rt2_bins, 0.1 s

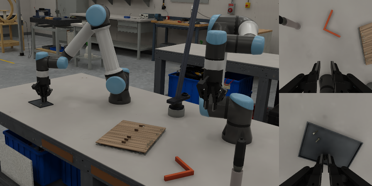R 441 -730 32, 0 -1 -100, 32 -95 1, 10. L 399 432 271, 1 1 -100, 0 -100 -1, 28. Camera 1555 1042 698, -72 -62 -29, -66 75 3

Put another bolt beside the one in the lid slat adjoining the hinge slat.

0 128 128 127 128 128 128 224 128 128 128 128 128 128 172
